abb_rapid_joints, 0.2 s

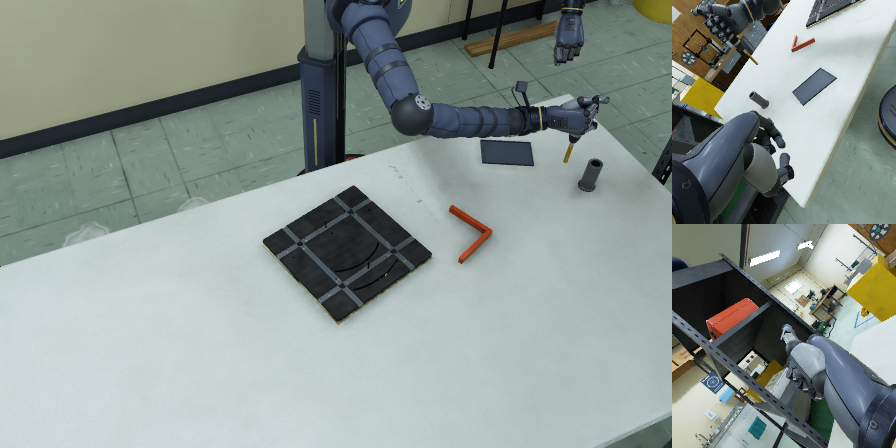R joints 67 48 -96 92 117 48 44, 680 -161 323, 58 80 14, 77 -60 21, 0, tips 54 100 78, 22 35 62, 6 31 59, -11 27 54, -27 39 71. L joints 42 36 -35 86 -102 81 130, 556 186 157, 0 0 -100, -23 97 0, 1, tips 18 -35 106, 18 -59 108, 6 -44 74, -10 -40 66, -21 -39 59. Torso joints 736. Base. Camera 547 -1583 1369, -23 60 -77, 93 37 0
T_ROB_R: MoveAbsJ [67.1,47.8,-96.4,92.3,116.8,47.9,43.6], vmax, fine, tool0;
T_ROB_R: g_MoveTo 0.0;
T_ROB_R: Set_thumb [54.1,99.8,77.6];
T_ROB_R: Set_index [22.3,35.0,61.7];
T_ROB_R: Set_middle [5.6,30.5,59.1];
T_ROB_R: Set_ring [-11.4,26.6,53.5];
T_ROB_R: Set_little [-27.4,39.1,71.4];
T_ROB_L: MoveAbsJ [42.4,35.8,-35.1,85.7,-101.6,80.9,130.3], vmax, fine, tool0;
T_ROB_L: g_MoveTo 1.1;
T_ROB_L: Set_thumb [17.5,-35.3,106.2];
T_ROB_L: Set_index [18.3,-59.0,108.0];
T_ROB_L: Set_middle [6.2,-43.8,73.9];
T_ROB_L: Set_ring [-9.8,-40.0,65.8];
T_ROB_L: Set_little [-21.1,-38.7,59.4];
Set_torso [736.3];
Set_base [0.0,0.0,0.0];

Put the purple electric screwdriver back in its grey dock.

T_ROB_R: MoveAbsJ [69.3,40.7,-96.9,83.5,114.1,43.2,48.9], vmax, fine, tool0;
T_ROB_R: Set_thumb [54.2,99.8,77.5];
T_ROB_R: Set_index [22.1,36.0,61.2];
T_ROB_R: Set_middle [5.3,32.4,58.6];
T_ROB_R: Set_ring [-10.9,27.8,51.3];
T_ROB_R: Set_little [-27.7,39.9,68.7];
T_ROB_L: MoveAbsJ [42.3,35.9,-35.0,85.7,-101.5,80.9,130.3], vmax, fine, tool0;
T_ROB_L: g_MoveTo 0.7;
T_ROB_L: Set_thumb [17.6,-35.5,106.3];
T_ROB_L: Set_index [18.3,-58.8,108.1];
T_ROB_L: Set_middle [6.1,-43.9,74.0];
T_ROB_L: Set_ring [-9.9,-39.9,65.1];
T_ROB_L: Set_little [-21.1,-38.7,59.7];
